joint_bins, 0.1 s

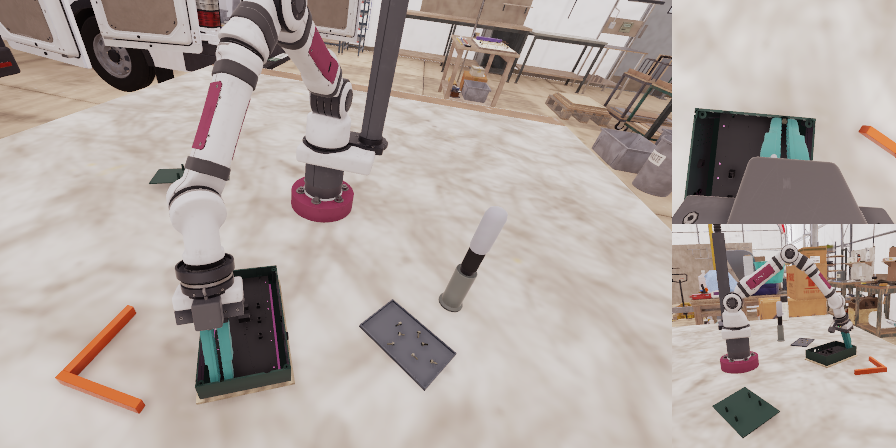R joints 7 48 95 31 27 -75, 518 -8 804, 34 20 -92, 47 -88 -2, 6. Camera 697 155 1258, -78 -12 -62, -23 97 10

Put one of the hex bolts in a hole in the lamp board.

128 128 129 129 128 127 0
